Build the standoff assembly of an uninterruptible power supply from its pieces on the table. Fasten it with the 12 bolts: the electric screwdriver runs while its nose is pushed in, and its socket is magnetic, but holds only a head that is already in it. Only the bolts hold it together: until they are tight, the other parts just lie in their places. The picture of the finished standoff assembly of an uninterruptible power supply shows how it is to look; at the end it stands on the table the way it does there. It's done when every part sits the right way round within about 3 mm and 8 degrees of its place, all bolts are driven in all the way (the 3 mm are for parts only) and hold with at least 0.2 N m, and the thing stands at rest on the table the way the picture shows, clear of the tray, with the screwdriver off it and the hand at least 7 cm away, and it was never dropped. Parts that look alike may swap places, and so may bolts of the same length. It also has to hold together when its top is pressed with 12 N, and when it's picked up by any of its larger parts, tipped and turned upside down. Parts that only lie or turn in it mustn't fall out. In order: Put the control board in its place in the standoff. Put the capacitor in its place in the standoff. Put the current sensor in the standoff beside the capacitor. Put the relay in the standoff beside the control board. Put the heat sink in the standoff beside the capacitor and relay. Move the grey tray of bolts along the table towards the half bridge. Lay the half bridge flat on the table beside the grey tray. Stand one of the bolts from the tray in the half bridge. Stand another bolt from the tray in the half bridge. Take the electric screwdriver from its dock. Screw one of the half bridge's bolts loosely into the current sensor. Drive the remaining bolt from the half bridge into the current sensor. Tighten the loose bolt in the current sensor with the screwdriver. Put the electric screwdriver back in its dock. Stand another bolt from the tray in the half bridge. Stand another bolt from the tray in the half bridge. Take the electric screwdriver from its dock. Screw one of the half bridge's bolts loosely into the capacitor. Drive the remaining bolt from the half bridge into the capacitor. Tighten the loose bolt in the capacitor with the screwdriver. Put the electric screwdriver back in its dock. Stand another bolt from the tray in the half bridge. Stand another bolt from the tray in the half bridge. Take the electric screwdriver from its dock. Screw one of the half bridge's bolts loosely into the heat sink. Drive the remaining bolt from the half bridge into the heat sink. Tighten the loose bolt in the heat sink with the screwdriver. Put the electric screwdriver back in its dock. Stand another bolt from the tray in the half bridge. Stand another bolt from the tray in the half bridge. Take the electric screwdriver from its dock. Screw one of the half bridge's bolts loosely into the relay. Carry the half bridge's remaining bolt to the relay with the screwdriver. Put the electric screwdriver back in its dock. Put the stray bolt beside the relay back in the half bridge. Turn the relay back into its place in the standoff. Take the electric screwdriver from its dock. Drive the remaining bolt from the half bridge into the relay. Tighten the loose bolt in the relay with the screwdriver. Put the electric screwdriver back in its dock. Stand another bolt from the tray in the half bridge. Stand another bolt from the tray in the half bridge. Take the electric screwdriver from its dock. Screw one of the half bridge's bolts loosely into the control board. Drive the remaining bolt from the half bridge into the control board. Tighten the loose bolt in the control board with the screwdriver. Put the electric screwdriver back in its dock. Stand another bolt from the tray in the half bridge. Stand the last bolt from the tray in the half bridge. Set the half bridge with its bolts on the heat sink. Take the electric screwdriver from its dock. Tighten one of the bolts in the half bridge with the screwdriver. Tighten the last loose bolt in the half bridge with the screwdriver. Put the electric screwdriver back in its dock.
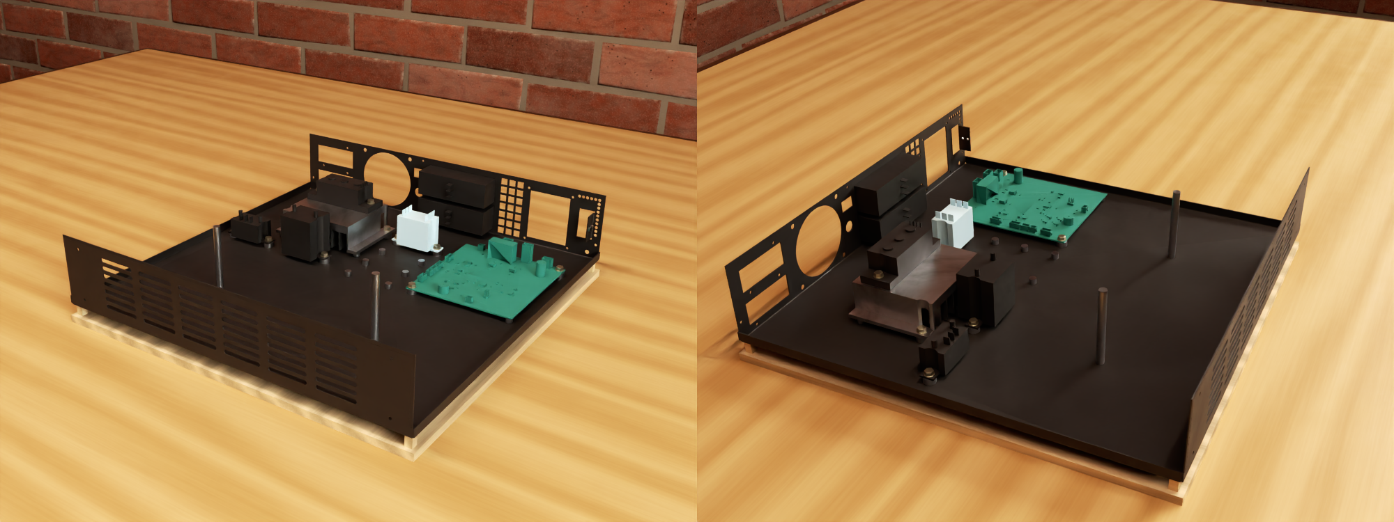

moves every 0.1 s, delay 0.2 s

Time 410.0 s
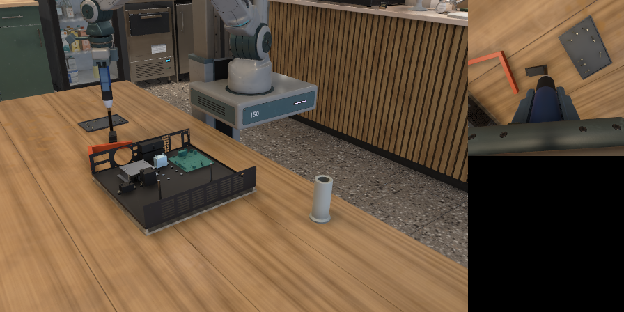C525 R403595571499600500484500599033e476494543

R500501500
hold
R499501499
R498501500
